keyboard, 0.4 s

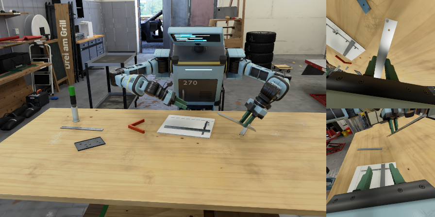R 114 509 1406, 89 46 -9, -13 5 -99, 48. L 407 556 1249, -54 84 5, 26 22 -94, 24. Base. Camera 681, -1 35 94, 100 2 0

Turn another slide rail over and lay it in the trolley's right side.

R> d6 r27 s12 k5 q1 l21 x3 L> a75 r28 w47 k4 e6 j21 x14
